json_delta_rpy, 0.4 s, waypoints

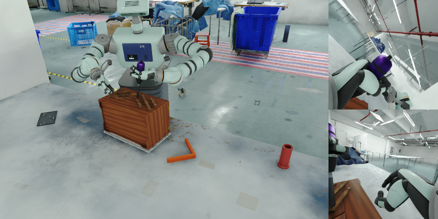R 677 3 257, 17 67 -72, 97 4 26, 4, tips 15 27 91, 15 52 92, 5 36 62. L 623 87 361, -31 -91 28, -94 33 4, 0, tips 11 -37 96, 17 -26 97, 5 -37 68. Base. Camera 1683 390 750, -86 -13 -49, -13 99 -4

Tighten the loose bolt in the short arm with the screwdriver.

{"right": {"position": {"x": 0.1, "y": -0.2, "z": 0.2}, "grip": 0.06, "thumb": {"thumb_x": 0.0, "thumb_y": 0.4, "thumb_z": 0.0}, "index": {"index_x": 0.0, "index_y": -0.3, "index_z": 0.0}, "middle": {"middle_x": -0.1, "middle_y": 0.3, "middle_z": -0.4}}, "left": {"position": {"x": -4.3, "y": -9.1, "z": -2.1}, "rotation": {"roll": 2.6, "pitch": -0.8, "yaw": -0.1}, "thumb": {"thumb_x": 14.1, "thumb_y": -14.9, "thumb_z": -6.0}, "index": {"index_x": 3.9, "index_y": 16.9, "index_z": -13.8}, "middle": {"middle_x": 0.2, "middle_y": 0.5, "middle_z": -6.3}}, "base": {"forward": 0.0, "left": -0.1, "turn_left": 0.0}}
